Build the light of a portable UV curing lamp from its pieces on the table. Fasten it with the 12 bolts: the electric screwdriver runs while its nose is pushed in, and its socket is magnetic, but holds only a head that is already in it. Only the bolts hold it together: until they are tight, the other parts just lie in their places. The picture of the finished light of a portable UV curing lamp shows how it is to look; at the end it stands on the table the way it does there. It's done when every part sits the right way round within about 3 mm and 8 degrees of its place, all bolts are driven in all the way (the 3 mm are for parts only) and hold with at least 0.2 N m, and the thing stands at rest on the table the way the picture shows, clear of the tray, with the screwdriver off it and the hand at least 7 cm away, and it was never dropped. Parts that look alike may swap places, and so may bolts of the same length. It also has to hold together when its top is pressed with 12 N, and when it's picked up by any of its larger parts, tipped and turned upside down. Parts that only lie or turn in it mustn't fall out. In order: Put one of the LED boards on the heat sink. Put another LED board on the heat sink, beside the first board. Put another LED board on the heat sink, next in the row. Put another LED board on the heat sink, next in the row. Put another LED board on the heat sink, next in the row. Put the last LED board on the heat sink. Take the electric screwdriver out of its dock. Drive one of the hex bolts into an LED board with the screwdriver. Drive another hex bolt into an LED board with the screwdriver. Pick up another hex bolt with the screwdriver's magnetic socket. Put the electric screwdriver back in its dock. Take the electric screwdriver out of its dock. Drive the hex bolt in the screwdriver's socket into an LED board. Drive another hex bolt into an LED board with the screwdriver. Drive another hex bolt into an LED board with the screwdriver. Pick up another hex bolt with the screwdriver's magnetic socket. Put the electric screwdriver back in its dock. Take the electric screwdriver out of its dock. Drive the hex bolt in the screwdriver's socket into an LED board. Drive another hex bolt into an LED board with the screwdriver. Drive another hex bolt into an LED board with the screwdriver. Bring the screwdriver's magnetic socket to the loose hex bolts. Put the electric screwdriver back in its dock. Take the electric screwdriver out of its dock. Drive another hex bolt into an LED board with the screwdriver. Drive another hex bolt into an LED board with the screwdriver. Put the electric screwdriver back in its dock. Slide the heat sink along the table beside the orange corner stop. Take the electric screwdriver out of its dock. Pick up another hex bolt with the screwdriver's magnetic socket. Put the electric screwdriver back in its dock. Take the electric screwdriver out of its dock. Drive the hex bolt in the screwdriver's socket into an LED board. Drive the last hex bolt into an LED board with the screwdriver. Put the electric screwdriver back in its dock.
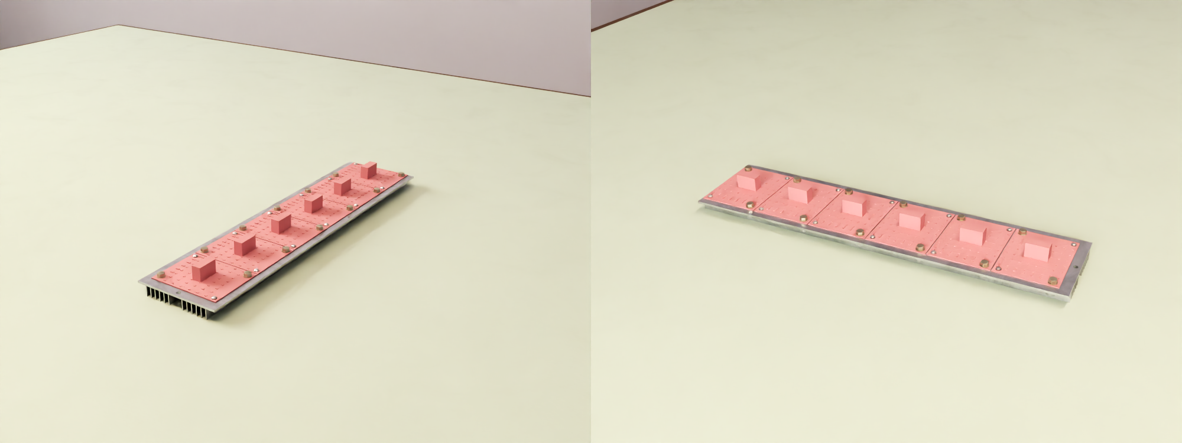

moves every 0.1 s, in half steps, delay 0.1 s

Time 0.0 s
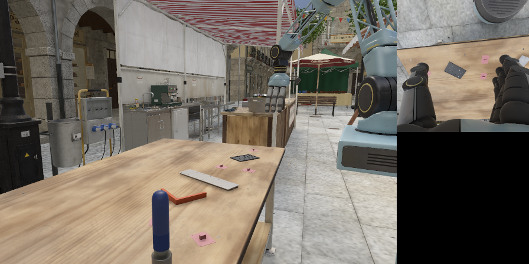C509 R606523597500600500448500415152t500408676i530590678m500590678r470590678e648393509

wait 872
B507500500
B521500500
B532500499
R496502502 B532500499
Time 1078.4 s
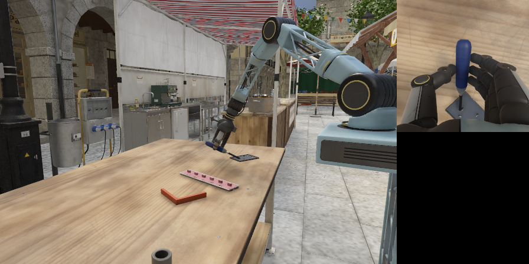C509 R528583637461591511527500596025t500474675i530523678m500523678r470522678e590437557

R501496506
R498494503
R498492513500508500500
R500490529500520500500
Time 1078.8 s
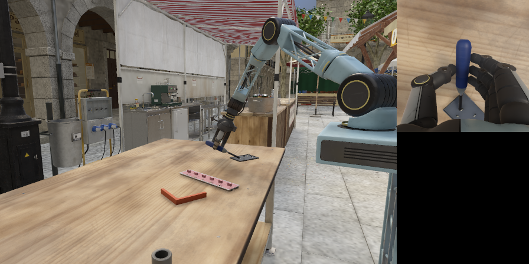C509 R528583638461591511527500596025t500474675i530523678m500523678r470522678e590437557

R510492550500534500500
R521494566500548500500
R532498571501556498500
R536496569501556498500
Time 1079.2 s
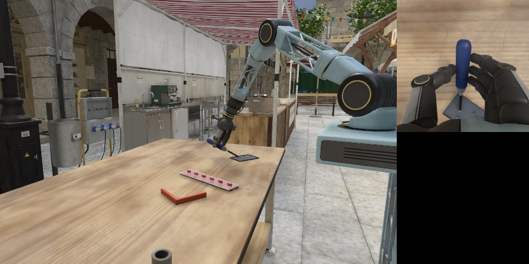C509 R530582648465591519549500587025t500474675i530523678m500523678r470522678e585439556

R539496561503556499500
R543498555503554499500
R534496539501542498500
R523494523501526498500
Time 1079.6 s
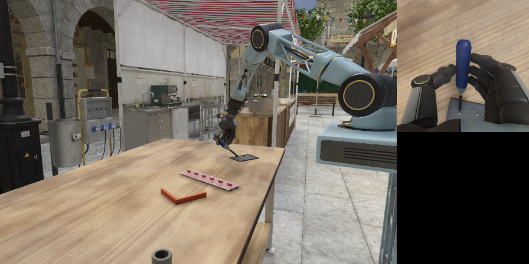C509 R539582662475591532580500560025t500474675i530523678m500523678r470522678e576444554

R511496509
R503496502
hold
hold
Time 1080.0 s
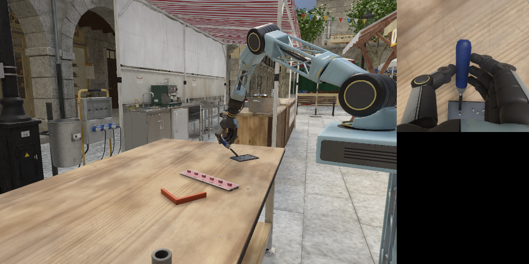C509 R542581665480591535586500551025t500474675i530523678m500523678r470522678e572446553

hold
R501498498500502500500
hold
hold
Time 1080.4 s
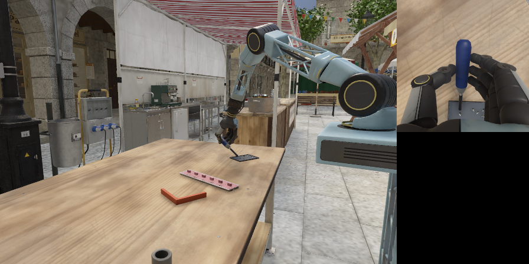C509 R542581665480591535586500550025t500474675i530523678m500523678r470522678e572446552

hold
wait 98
R503496499
R511496498500504500500
R521498497500510500500
